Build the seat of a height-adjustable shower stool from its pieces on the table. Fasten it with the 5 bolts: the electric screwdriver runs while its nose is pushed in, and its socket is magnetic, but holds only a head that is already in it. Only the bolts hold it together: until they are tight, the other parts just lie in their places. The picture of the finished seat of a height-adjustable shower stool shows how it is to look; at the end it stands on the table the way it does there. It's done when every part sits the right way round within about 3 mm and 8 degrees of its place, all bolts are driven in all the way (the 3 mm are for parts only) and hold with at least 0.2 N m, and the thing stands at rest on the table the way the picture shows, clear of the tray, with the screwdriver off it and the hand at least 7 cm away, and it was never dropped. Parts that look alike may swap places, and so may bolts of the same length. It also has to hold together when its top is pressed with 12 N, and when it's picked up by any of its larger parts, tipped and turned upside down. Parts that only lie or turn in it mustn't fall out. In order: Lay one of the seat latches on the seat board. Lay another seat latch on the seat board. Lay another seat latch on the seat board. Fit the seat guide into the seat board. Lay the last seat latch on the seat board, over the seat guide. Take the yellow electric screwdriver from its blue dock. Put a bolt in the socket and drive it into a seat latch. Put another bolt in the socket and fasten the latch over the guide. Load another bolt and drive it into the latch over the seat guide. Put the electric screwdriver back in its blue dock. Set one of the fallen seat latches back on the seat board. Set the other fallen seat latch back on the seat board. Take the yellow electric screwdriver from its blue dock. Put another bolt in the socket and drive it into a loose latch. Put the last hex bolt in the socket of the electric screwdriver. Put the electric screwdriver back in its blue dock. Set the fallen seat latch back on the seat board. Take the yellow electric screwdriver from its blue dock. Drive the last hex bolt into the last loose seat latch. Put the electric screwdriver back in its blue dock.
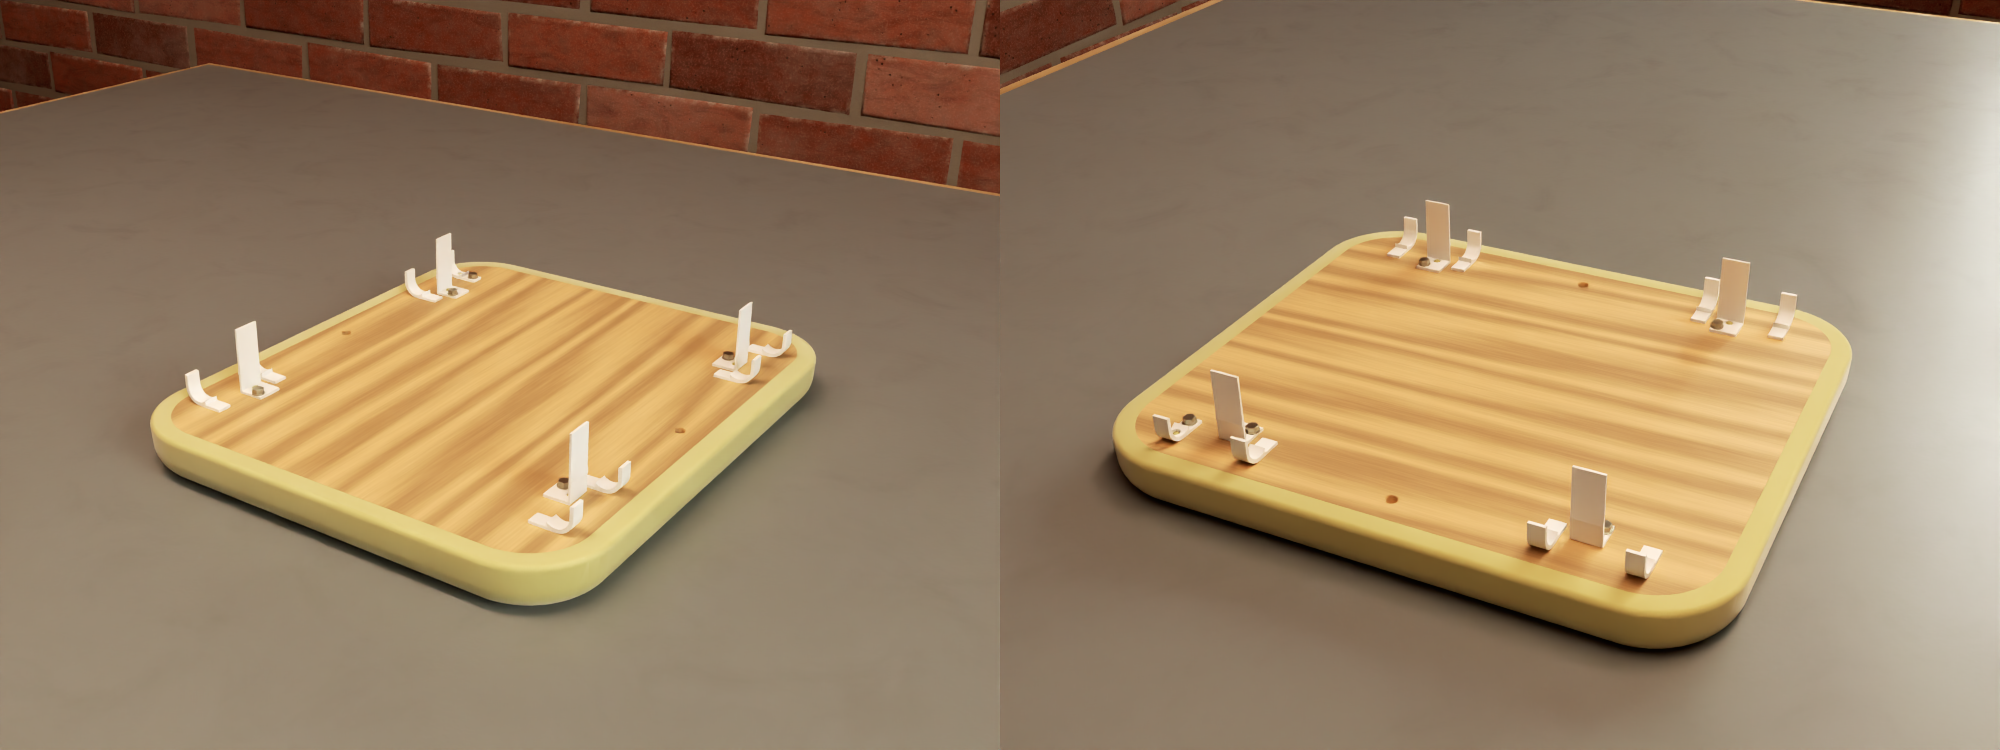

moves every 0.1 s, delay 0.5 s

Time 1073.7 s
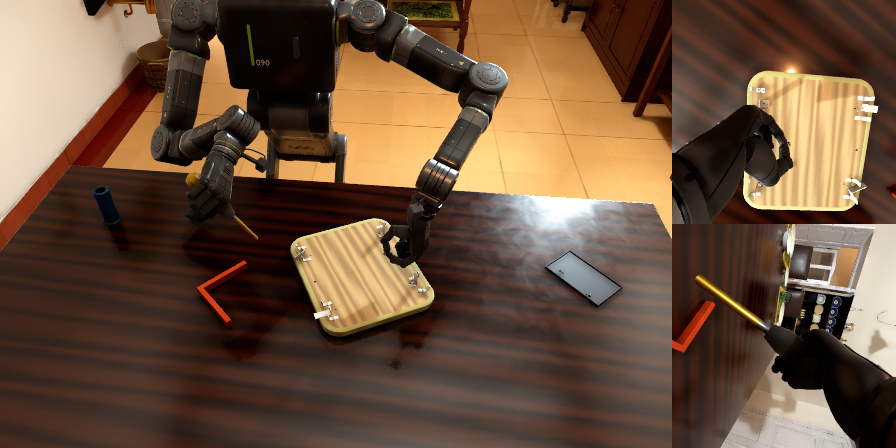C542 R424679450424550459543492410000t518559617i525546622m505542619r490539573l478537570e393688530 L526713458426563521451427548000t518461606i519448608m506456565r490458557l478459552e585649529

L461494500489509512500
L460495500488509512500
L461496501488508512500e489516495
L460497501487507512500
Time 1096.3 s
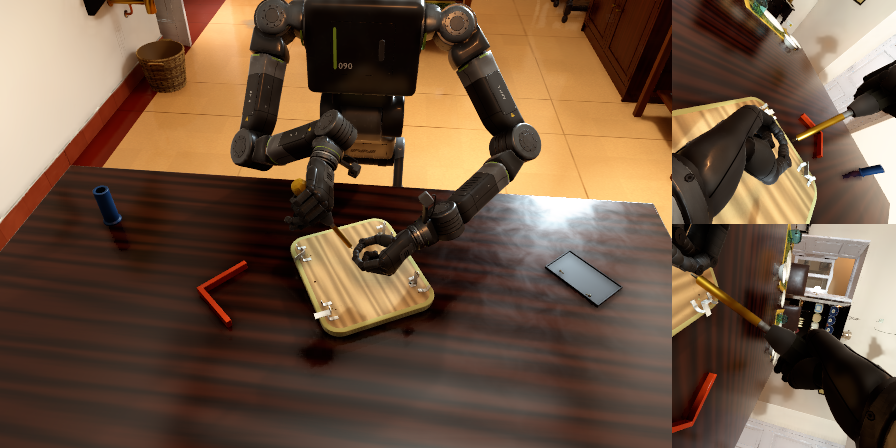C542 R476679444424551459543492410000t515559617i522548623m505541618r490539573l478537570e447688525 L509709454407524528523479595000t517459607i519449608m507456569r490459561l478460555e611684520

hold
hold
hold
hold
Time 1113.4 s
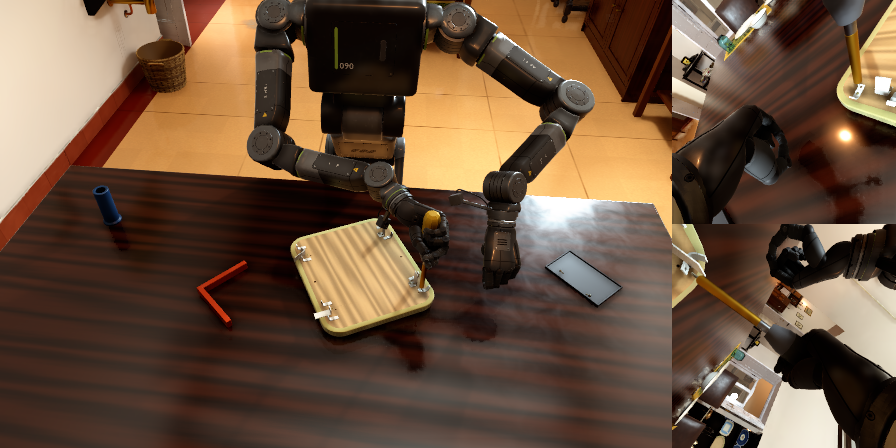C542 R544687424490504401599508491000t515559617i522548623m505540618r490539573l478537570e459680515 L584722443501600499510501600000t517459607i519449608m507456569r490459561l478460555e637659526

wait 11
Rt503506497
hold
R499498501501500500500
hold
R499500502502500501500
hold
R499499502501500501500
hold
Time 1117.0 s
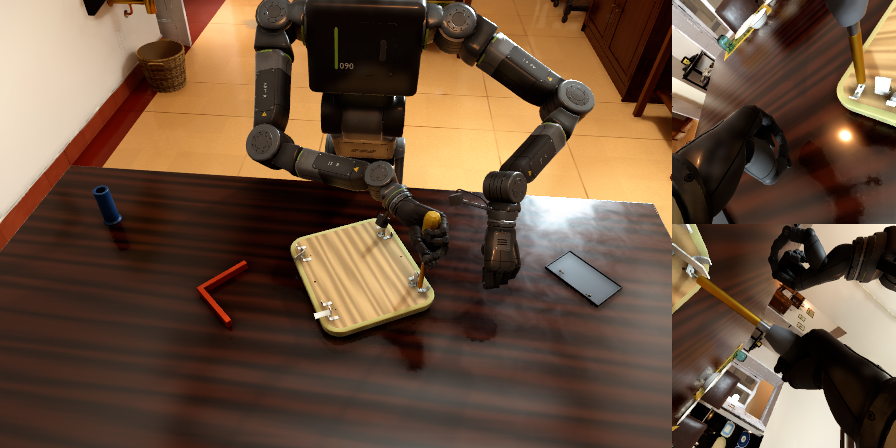C542 R544688424490505401599510491000t514559617i522548623m505540618r490539573l478537570e458679514 L584722443501600499510501600000t517459607i519449608m507456569r490459561l478460555e637659526

hold
hold
hold
hold
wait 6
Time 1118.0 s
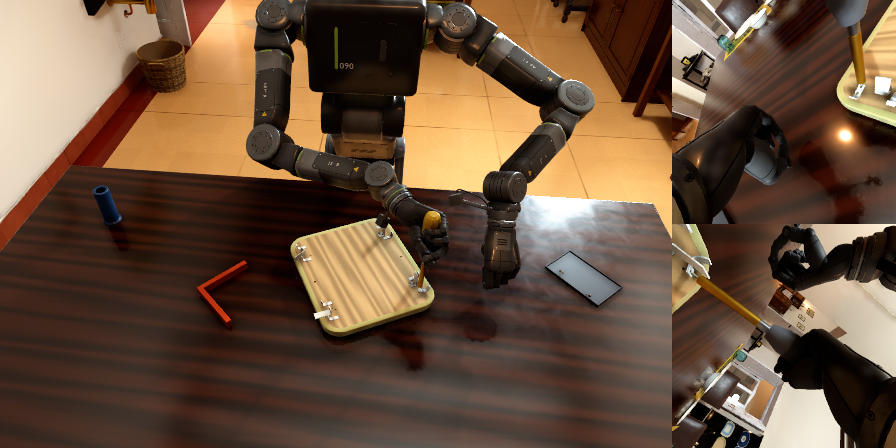C542 R544688424490505401599510491000t514559617i522548623m505540618r490539573l478537570e458679514 L584722443501600499510501600000t517459607i519449608m507456569r490459561l478460555e637659526

hold
hold
hold
hold
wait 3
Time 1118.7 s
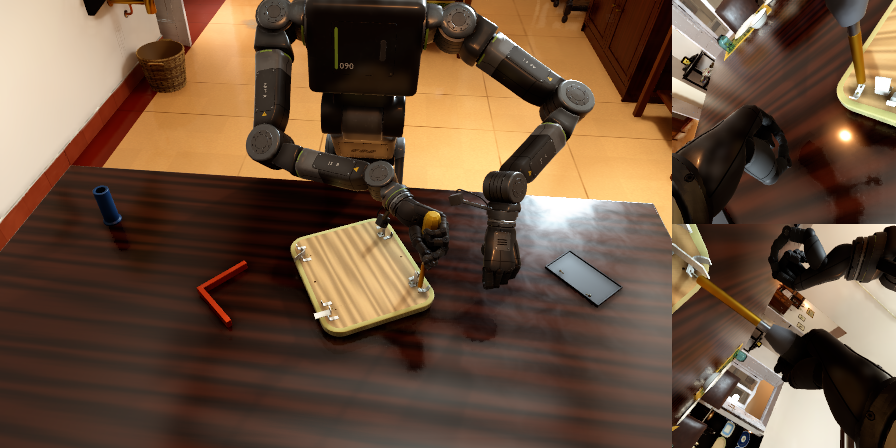C542 R544688424490505401599510491000t514559617i522548623m505540618r490539573l478537570e458679514 L584722443501600499510501600000t517459607i519449608m507456569r490459561l478460555e637659526

hold
hold
hold
hold
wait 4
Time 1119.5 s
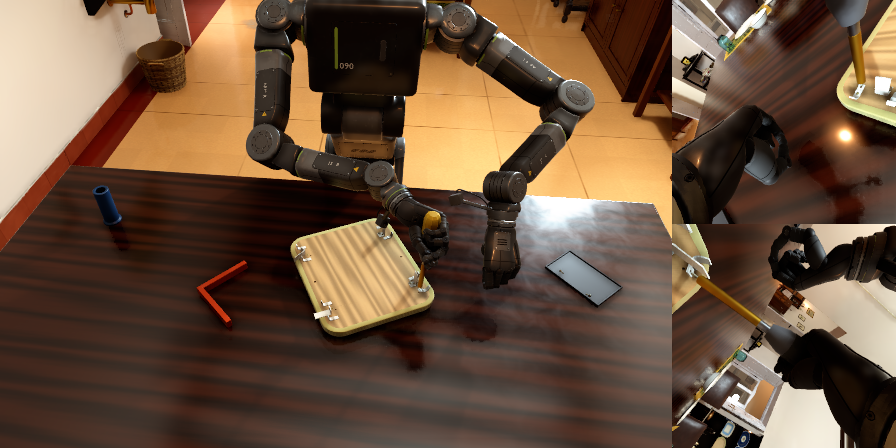C542 R544688424490505401599510491000t514559617i522548623m505540618r490539573l478537570e458679514 L584722443501600499510501600000t517459607i519449608m507456569r490459561l478460555e637659526

hold
hold
hold
hold
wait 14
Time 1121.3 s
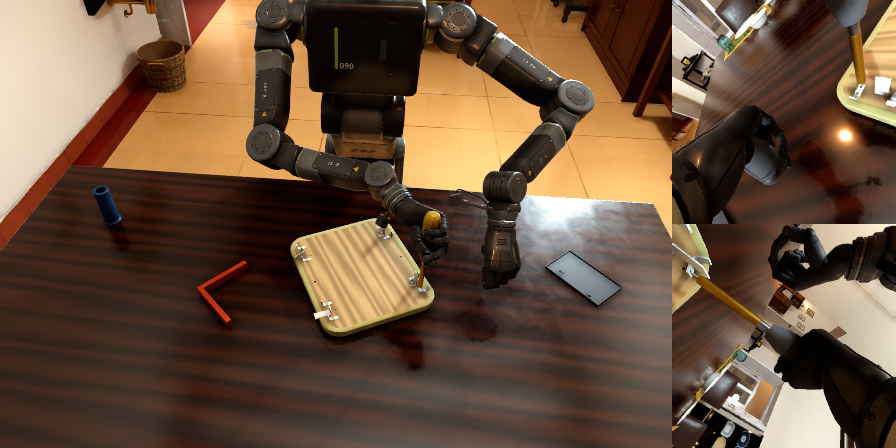C542 R544688424490505401599510491000t514559617i522548623m505540618r490539573l478537570e458679514 L584722443501600499510501600000t517459607i519449608m507456569r490459561l478460555e637659526

hold
hold
hold
hold
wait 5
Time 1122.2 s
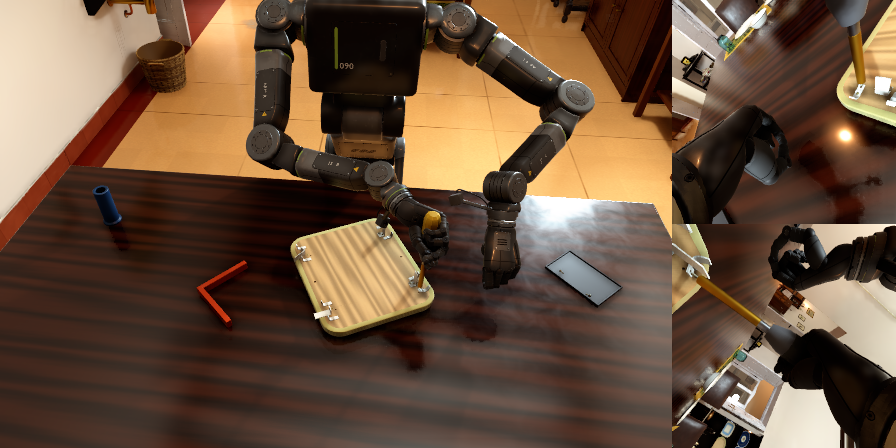C542 R544688424490505401599510491000t514559617i522548623m505540618r490539573l478537570e458679514 L584722443501600499510501600000t517459607i519449608m507456569r490459561l478460555e637659526

hold
hold
hold
hold
Rt503505498
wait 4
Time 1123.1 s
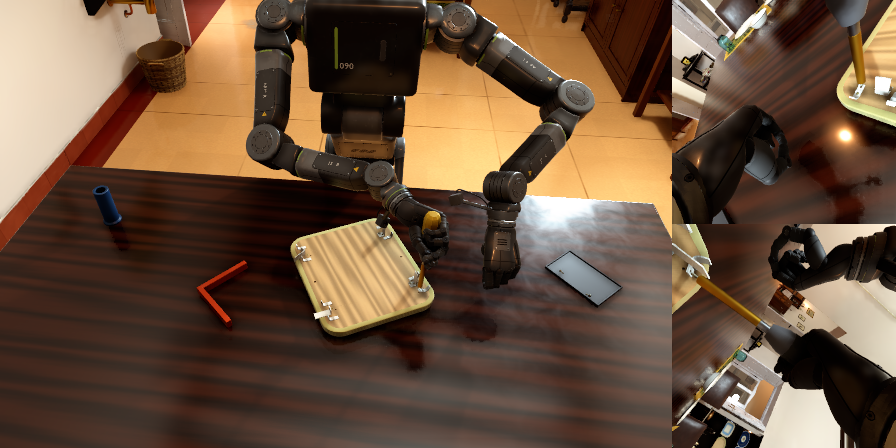C542 R544688424490505401599510491000t514559617i522548623m505540618r490539573l478537570e458679514 L584722443501600499510501600000t517459607i519449608m507456569r490459561l478460555e637659526

hold
hold
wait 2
R500498501
R500499501
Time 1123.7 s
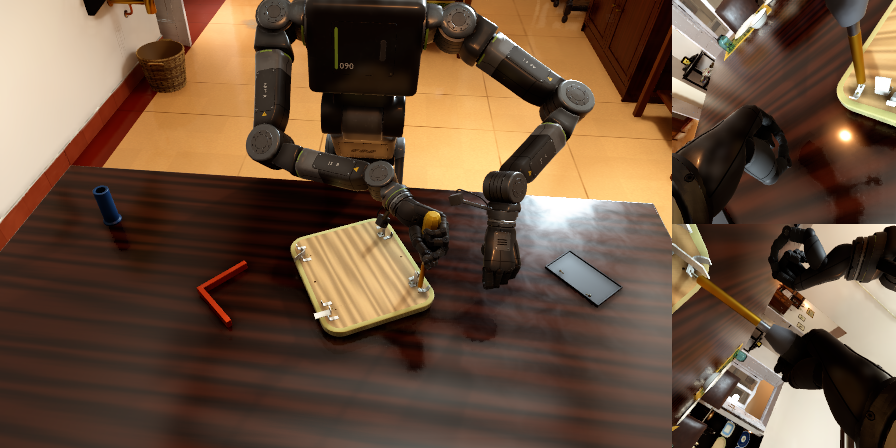C542 R544688424490505401599510491000t514559617i522548623m505540618r490539573l478537570e458679514 L584722443501600499510501600000t517459607i519449608m507456569r490459561l478460555e637659526

R499500501
R499501501
R499501501
R499501501
hold
R499500501
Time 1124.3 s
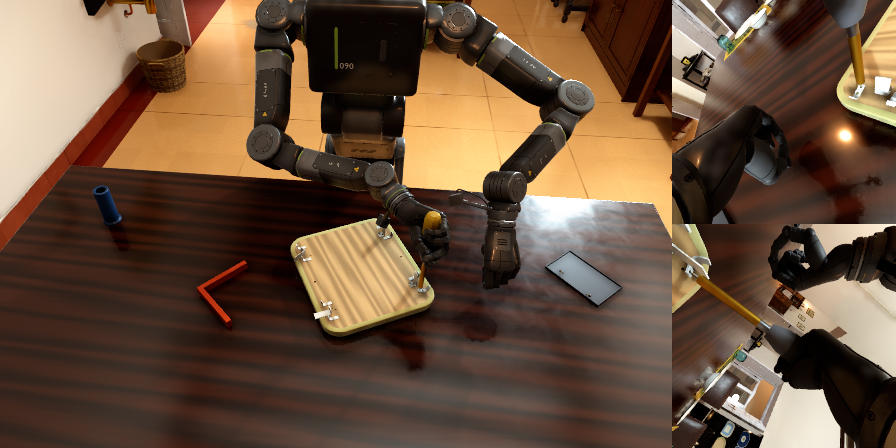C542 R544688424490505401599510491000t514559617i522548623m505540618r490539573l478537570e459679514 L584722443501600499510501600000t517459607i519449608m507456569r490459561l478460555e637659526

R499500501
R499500501
Rt502505497
R499499502
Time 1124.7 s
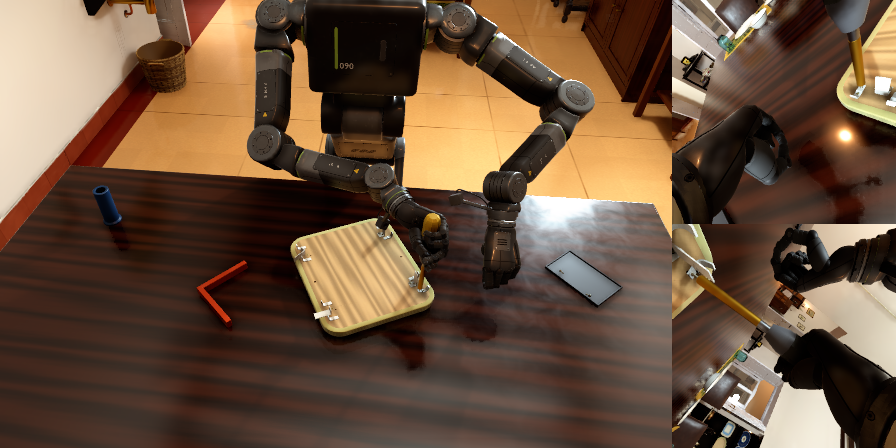C542 R544689424490506401599510491000t514559617i522548623m505540618r490539573l478537570e459680515 L584722443501600499510501600000t517459607i519449608m507456569r490459561l478460555e637659526

R499500502
hold
hold
hold
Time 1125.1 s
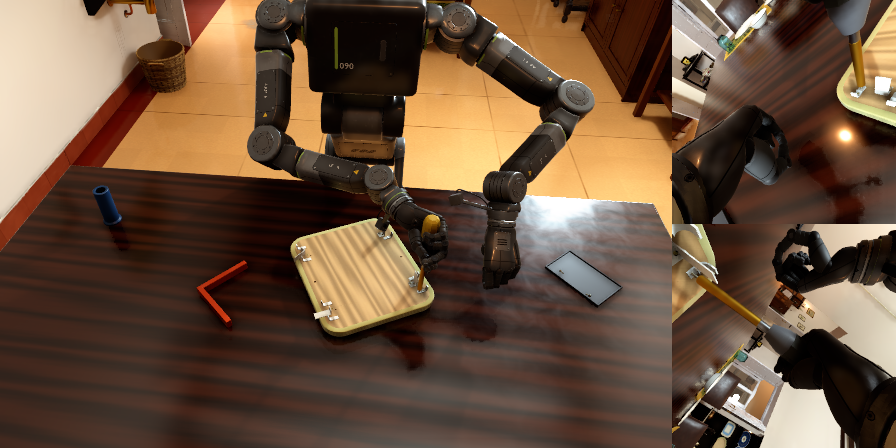C542 R544690424490505401599510491000t514559617i522548623m505540618r490539573l478537570e459680515 L584722443501600499510501600000t517459607i519449608m507456569r490459561l478460555e637659526

hold
hold
hold
hold
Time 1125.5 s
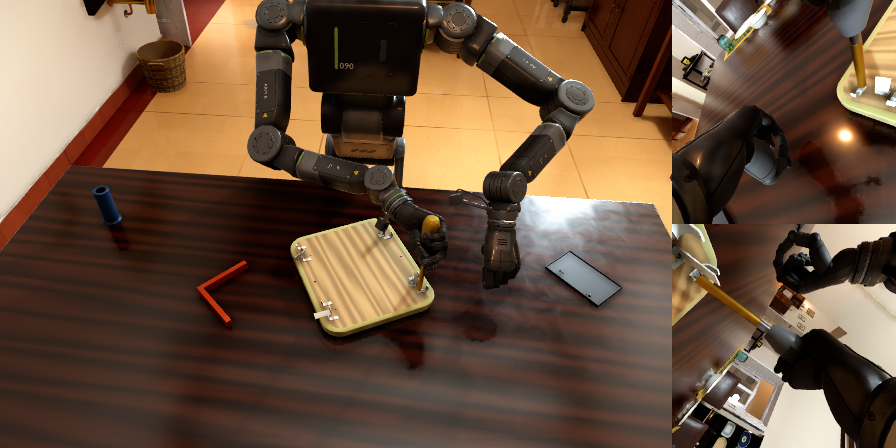C542 R544690424490505401599510491000t514558617i522547623m505540618r490539573l478537570e459680515 L584722443501600499510501600000t517459607i519449608m507456569r490459561l478460555e637659526

hold
R499499501
hold
R499499501
R499499501
hold
R499499502
R499499502
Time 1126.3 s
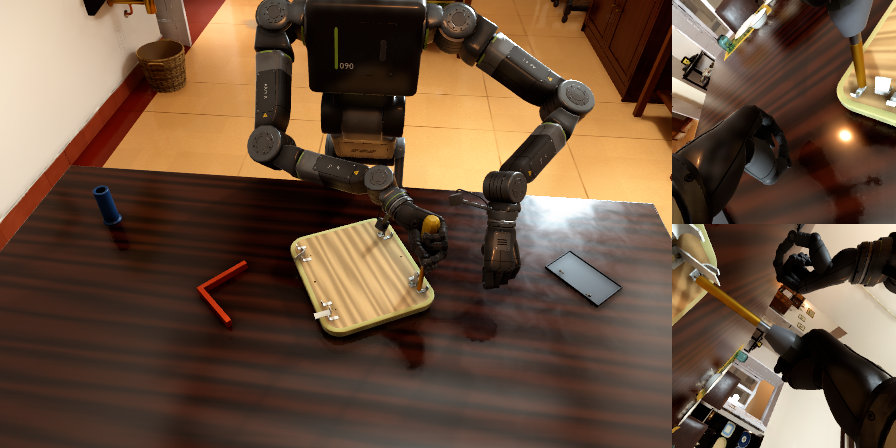C542 R544690424490505401599510491000t514558617i522547623m505540618r490539573l478537570e459680515 L584722443501600499510501600000t517459607i519449608m507456569r490459561l478460555e637659526

R499499501
hold
L500499501
hold
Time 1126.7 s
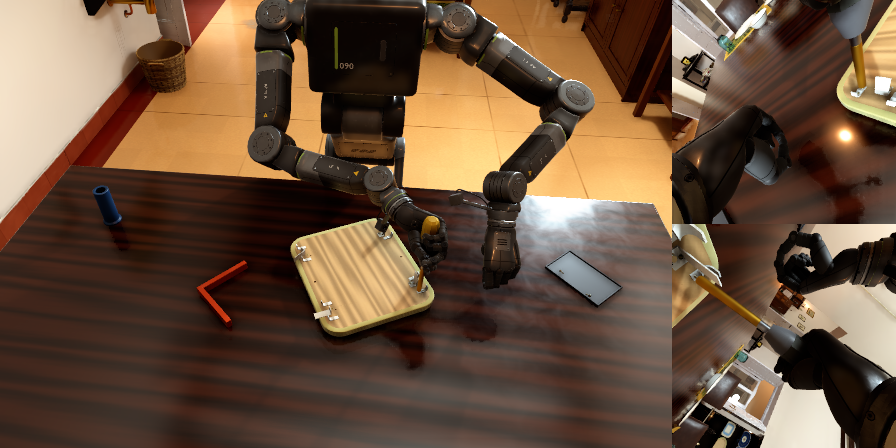C542 R544691424490506401599510491000t514558617i522547623m505540618r490539573l478537570e459681515 L584722443501600499510501600000t517459607i519449608m507456569r490459561l478460555e637659526

Re504506505
hold
L499498501
hold
R500499501
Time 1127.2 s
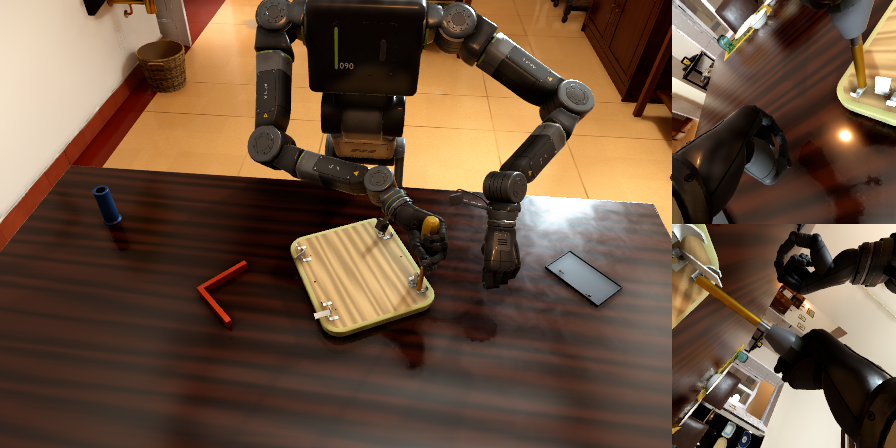C542 R544691424490506401599510491000t514558617i522547623m505540618r490539573l478537570e459681515 L584722443501600499510501600000t517459607i519449608m507456569r490459561l478460555e637659526

hold
R499498500
R499498500
R500498499
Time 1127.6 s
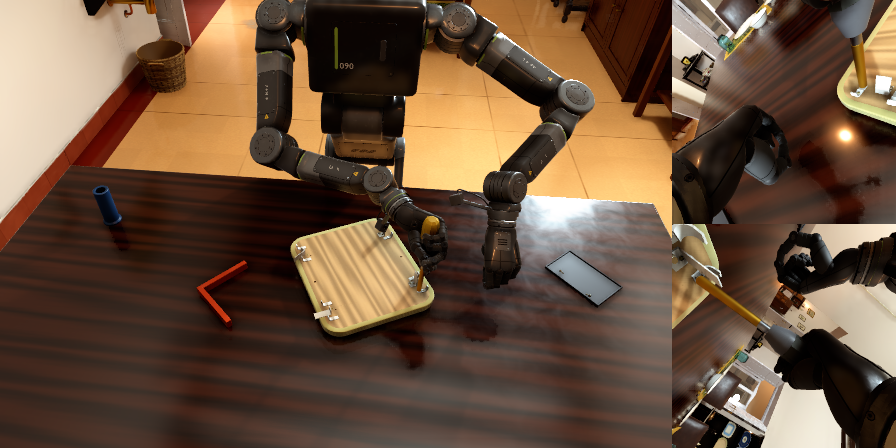C542 R544691424490506401599510491000t514558617i522547623m505540618r490539573l478537570e460682517 L584722443501600499509501600000t517459607i519449608m507456569r490459561l478460555e637659526

R500498499
hold
R499498500
R498498501
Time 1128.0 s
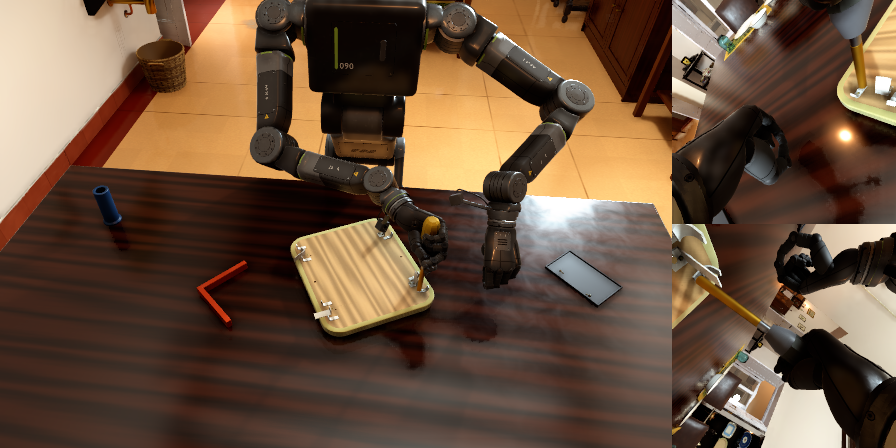C542 R544691424490506401599510491000t514558617i522547623m505540618r490539573l478537570e460682517 L584722443501600499510501600000t517459607i519449608m507456569r490459561l478460555e637659526

R498498502
R498499503
R498499503
R498499504
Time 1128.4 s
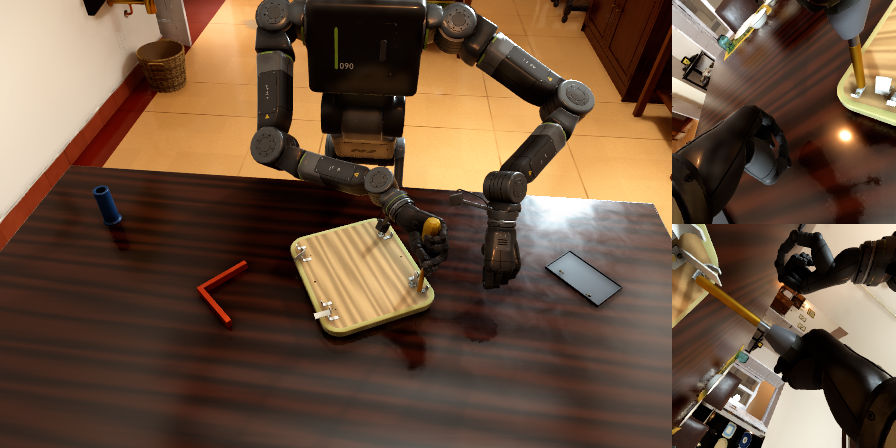C542 R544691423490506401599510491000t514558617i522547623m505540618r490539573l478537570e461682516 L584722443501600499510501600000t517459607i519449608m507456569r490459561l478460555e637659526

R498499504
R498500504
R499500503
R500499502t502505498
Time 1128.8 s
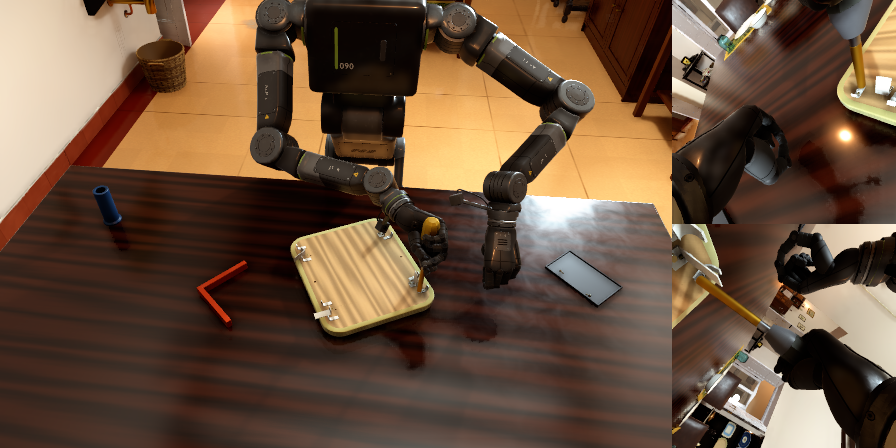C542 R544691424490506401599509491000t514558617i522547623m505540618r490539573l478537570e460682517 L584722443501600499510501600000t517459607i519449608m507456569r490459561l478460555e637659526

R500499500
R500499500
R500499500
hold
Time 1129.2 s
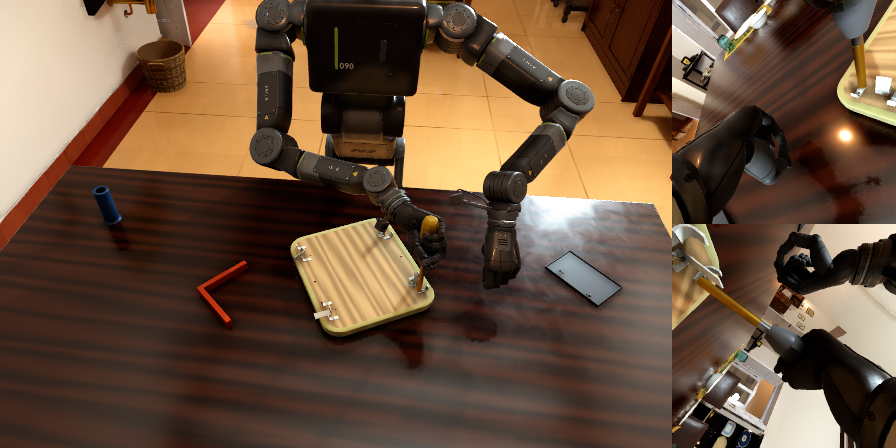C542 R543691425490505401599509491000t514558617i522547623m505540618r490539573l478537570e460683517 L584722443501600499510501600000t517459607i519449608m507456569r490459561l478460555e637659526

hold
hold
hold
hold
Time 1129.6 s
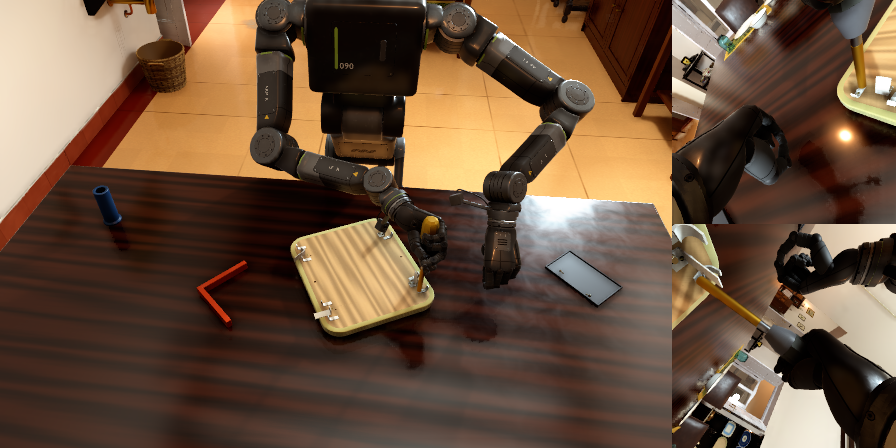C542 R544691424490506401599509491000t514558617i522547623m505540618r490539573l478537570e460683517 L584722443501600499510501600000t517459607i519449608m507456569r490459561l478460555e637659526

Re509511510
hold
hold
hold
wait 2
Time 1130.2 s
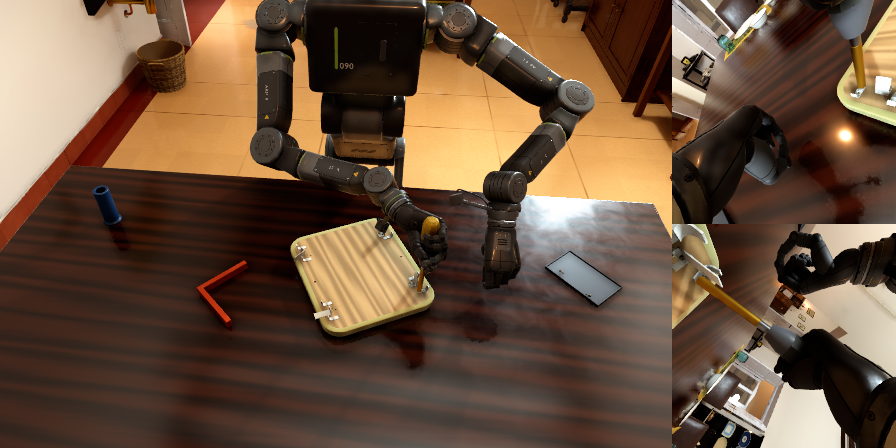C542 R544691424490506401599510491000t514558617i522547623m505540618r490539573l478537570e460682517 L584722443501600499510501600000t517459607i519449608m507456569r490459561l478460555e637659526

hold
hold
hold
hold
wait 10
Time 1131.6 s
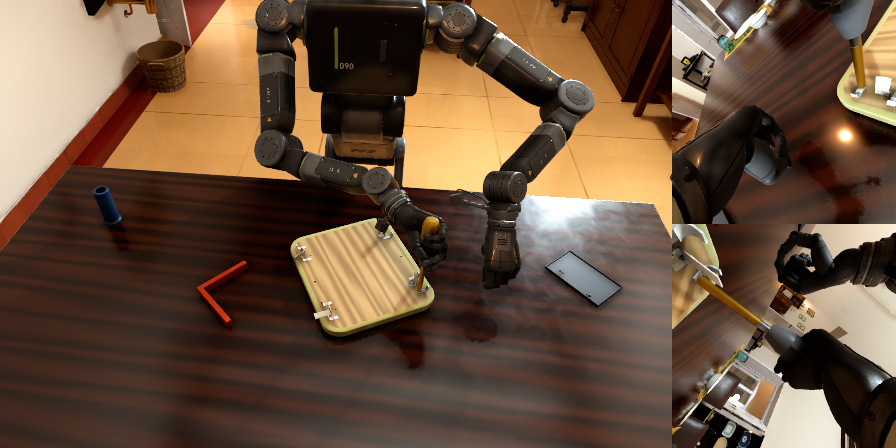C542 R544691424490506401599509491000t514558617i522547623m505540618r490539573l478537570e462685520 L584722443501600499510501600000t517459607i519449608m507456569r490459561l478460555e637659526

Ri499492496
hold
Ri498493497
Ri497494498
hold
Ri497492496
Ri497491496
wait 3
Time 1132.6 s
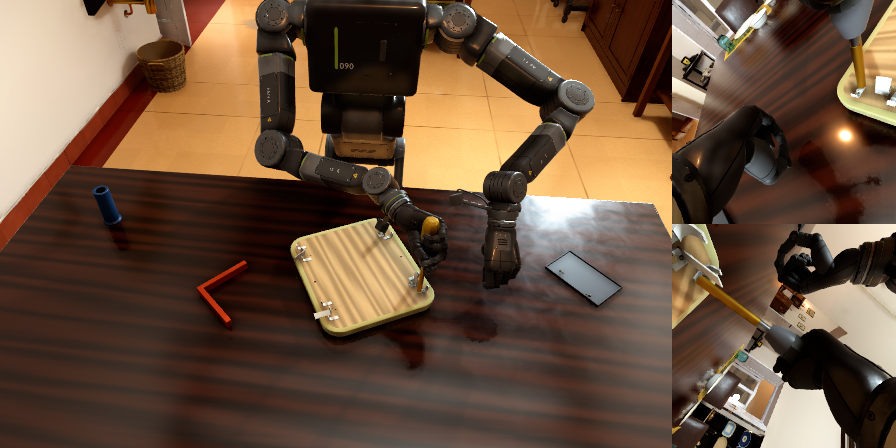C542 R544691424490506401599509491000t515559617i523548623m505541619r490539573l478537570e462685520 L584722443501600499510501600000t517459607i519449608m507456569r490459561l478460555e637659526

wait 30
R500501500
R500503499
R499503499i498491496
R499503500
R499504500
R499504500
hold
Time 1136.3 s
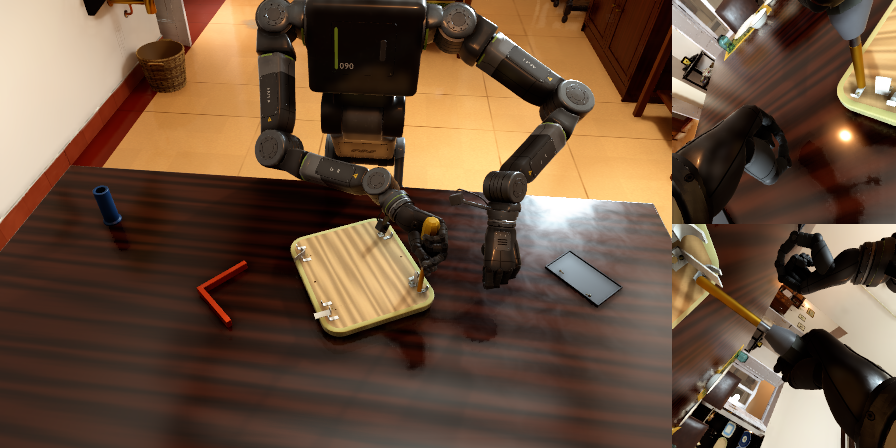C542 R544691424490506401599509491000t515558617i523548623m505540618r490539573l478537570e463685520 L584722443501600499510501600000t517459607i519449608m507456569r490459561l478460555e637659526

R499504500
hold
R498504501
hold
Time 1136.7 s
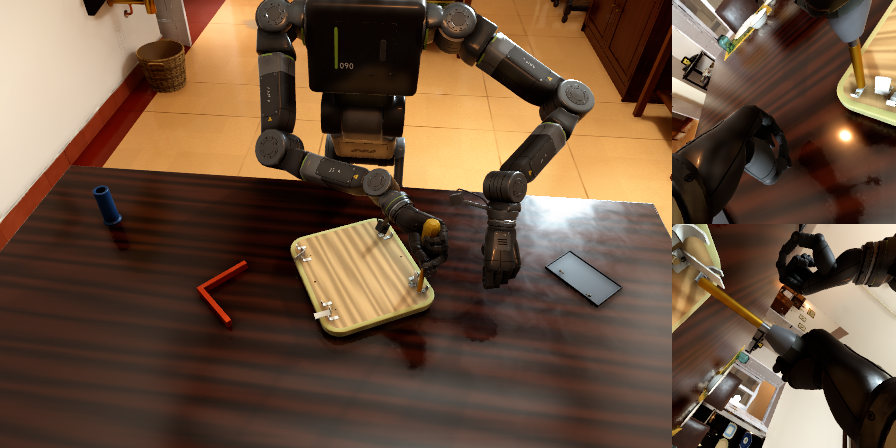C542 R544692423490507401599510491000t515558617i524547623m505541619r490539573l478537570e463685519 L584722443501600499510501600000t517459607i519449608m507456569r490459561l478460555e637659526

R498504500t502505498
R498505500
hold
hold
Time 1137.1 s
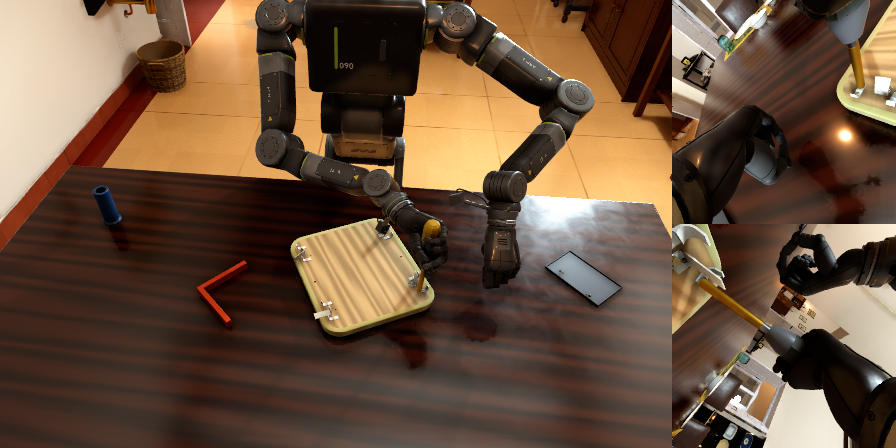C542 R544692423491507401599510491000t515558617i524547623m505541619r490539573l478537570e463685519 L584722443501600499510501600000t517459607i519449608m507456569r490459561l478460555e637659526

hold
hold
R498505500
hold
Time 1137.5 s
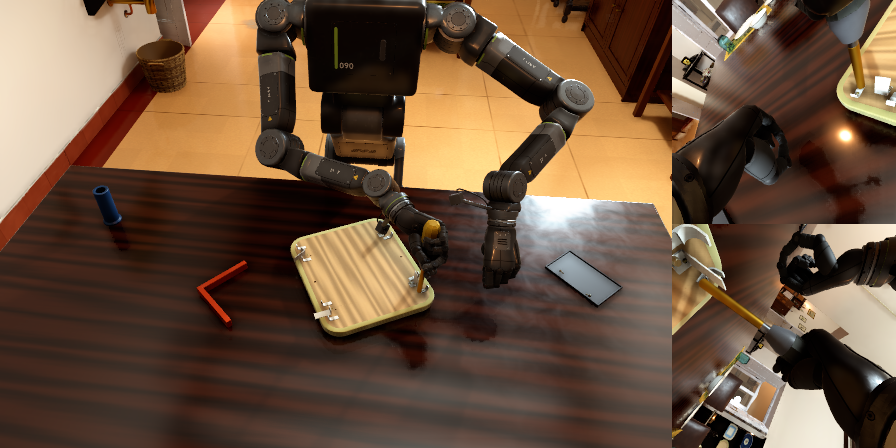C542 R544693423491507401599510491000t515558617i524547623m505541619r490539573l478537570e463685519 L584722443501600499510501600000t517459607i519449608m507456569r490459561l478460555e637659526

hold
hold
hold
Re508510511
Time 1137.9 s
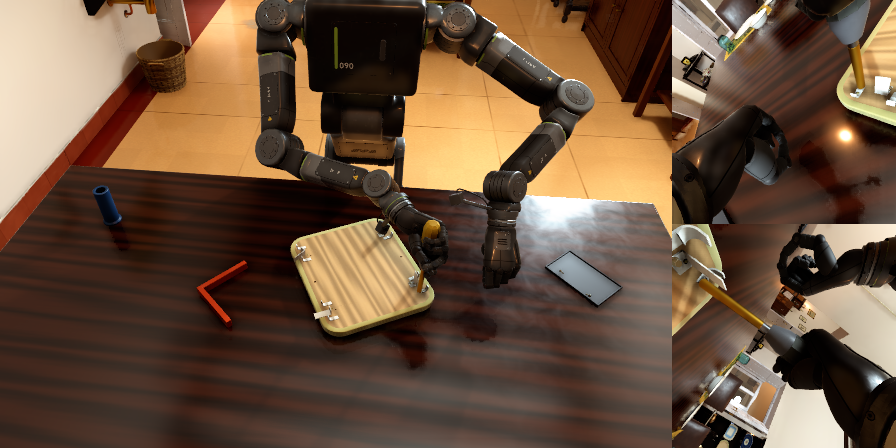C542 R544693423491507401599510492000t515558617i524547623m505541619r490539573l478537570e463685519 L584722443501600499510501600000t517459607i519449608m507456569r490459561l478460555e637659526

hold
hold
R498504501
R498505502
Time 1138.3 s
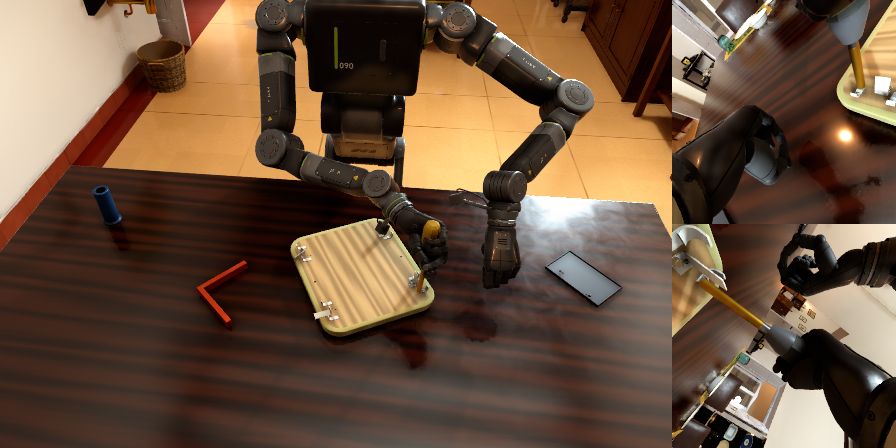C542 R544693423491507401599510492000t515558617i524547623m505541619r490539573l478537570e463685519 L584722443501600499510501600000t517459607i519449608m507456569r490459561l478460555e637659526

hold
hold
Rt503505498
R498505501
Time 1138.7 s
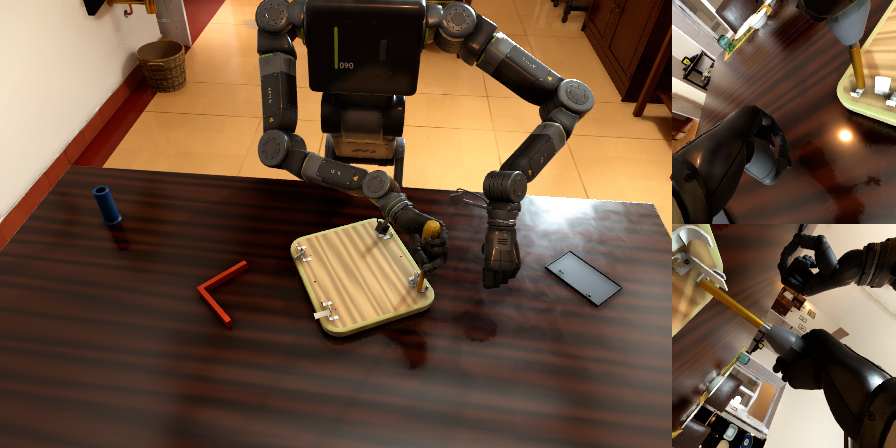C542 R544693423491507401599510492000t515558617i524547623m505541619r490539573l478537570e464686520 L584722443501600499510501600000t517459607i519449608m507456569r490459561l478460555e637659526

hold
R498506501
hold
hold
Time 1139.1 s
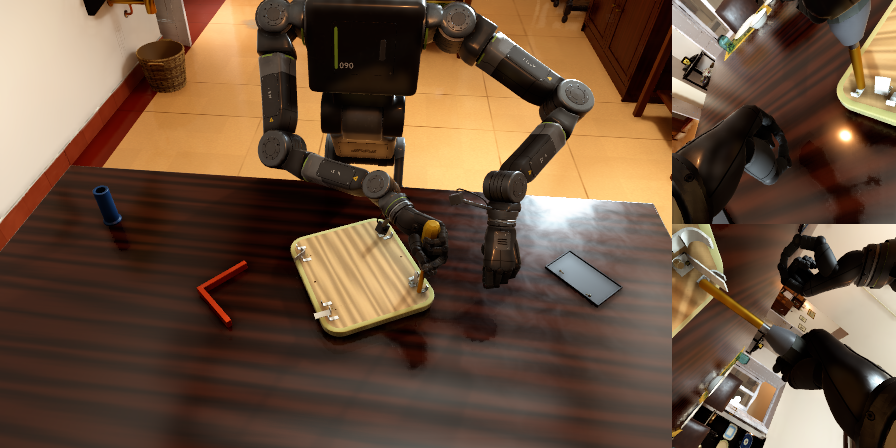C542 R544693423491507401599510491000t515558617i524547623m505541619r490539573l478537570e464686521 L584722443501600499510501600000t517459607i519449608m507456569r490459561l478460555e637659526

R498505500i496491496
hold
R498505501
Rt504506497
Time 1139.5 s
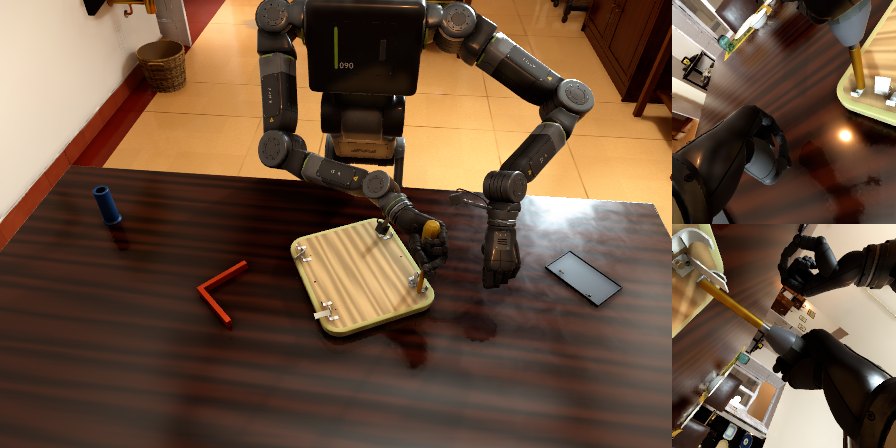C542 R544693423491507401599510491000t516558617i524547623m505541619r490539573l478537570e465687521 L584722443501600499510501600000t517459607i519449608m507456569r490459561l478460555e637659526

hold
hold
hold
R498506500
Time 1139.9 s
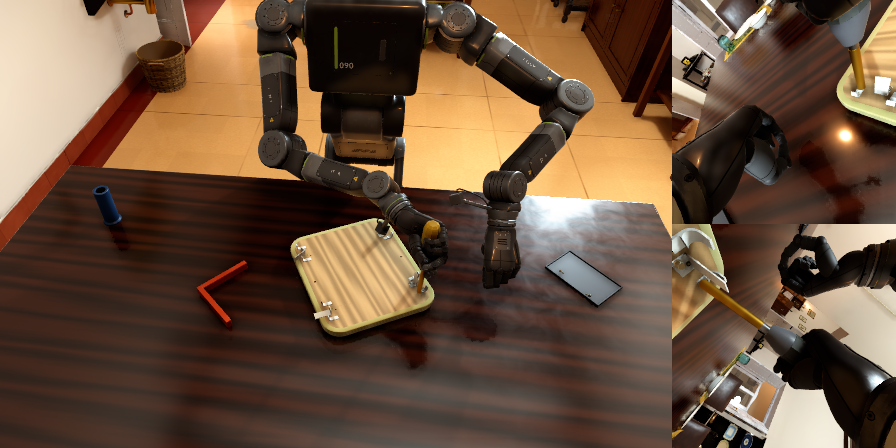C542 R544693423491507401599510492000t515558617i523547623m505540618r490539573l477537570e465686521 L584722443501600499510501600000t517459607i519449608m507456569r490459561l478460555e637659526

hold
hold
hold
hold
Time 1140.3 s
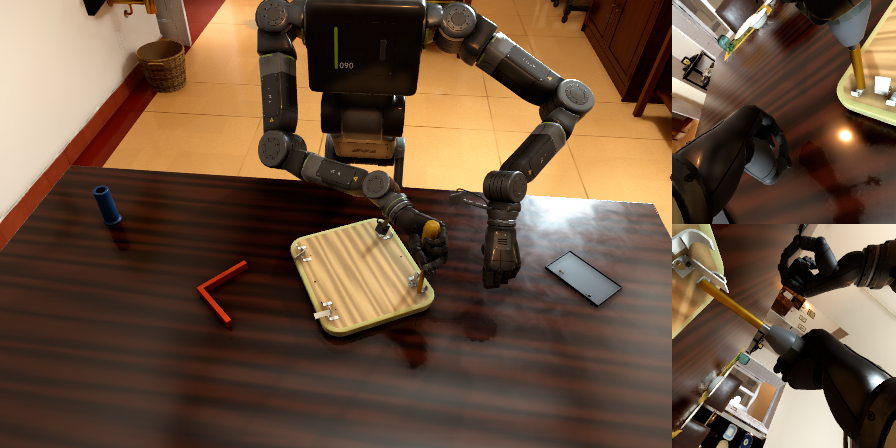C542 R544693424491507401599510492000t515558617i523547623m505540618r490539573l477537570e464686521 L584722443501600499510501600000t517459607i519449608m507456569r490459561l478460555e637659526

R498505501
hold
hold
hold
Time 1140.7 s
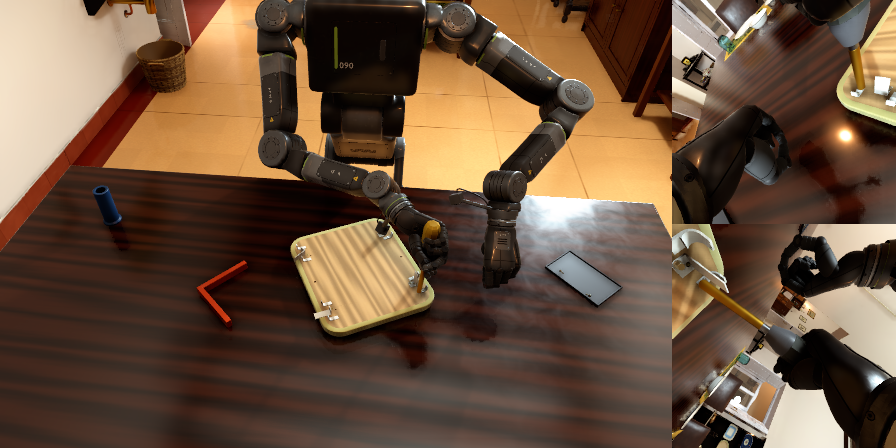C542 R544693423491507401599510492000t515558617i523547623m505540618r490539573l477537570e465686521 L584722443501600499510501600000t517459607i519449608m507456569r490459561l478460555e637659526

R498504501
R498501501
R498499501
R498499501i497490495
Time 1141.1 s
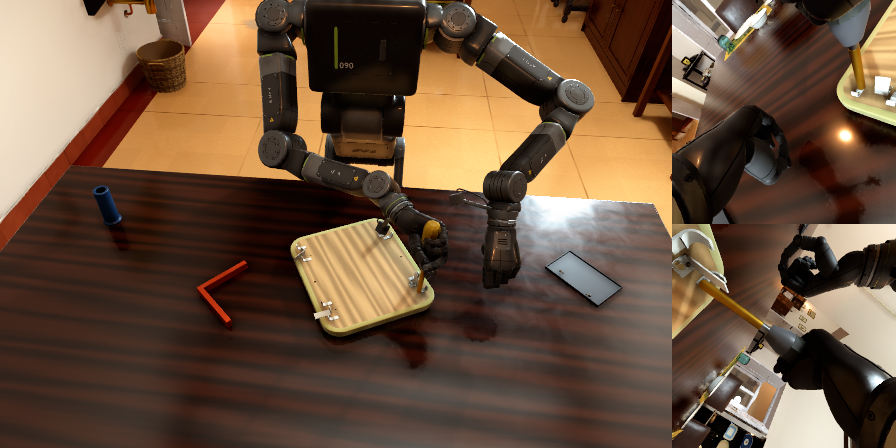C542 R544693423491507401599510492000t515558617i523547623m505540618r490539573l477537570e465686521 L584722443501600499510501600000t517459607i519449608m507456569r490459561l478460555e637659526

hold
hold
R498501501
hold
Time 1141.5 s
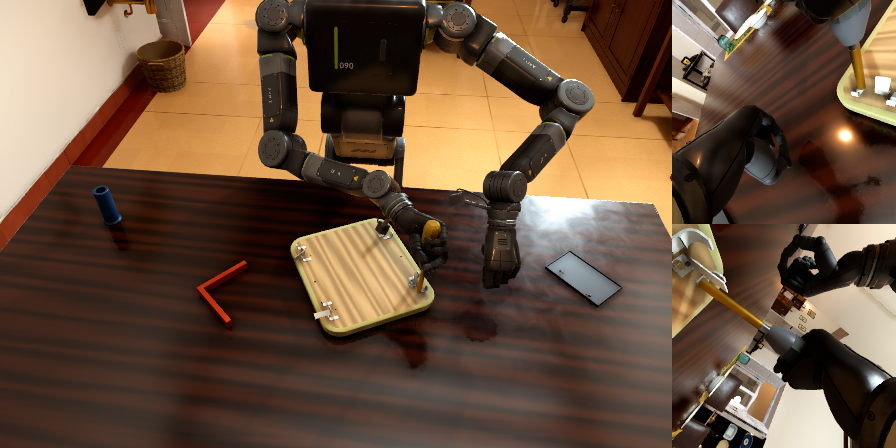C542 R544693423491507401599510491000t515558617i523547623m505540618r490539573l477537570e465686521 L584722443501600499510501600000t517459607i519449608m507456569r490459561l478460555e637659526

hold
hold
hold
R498500500
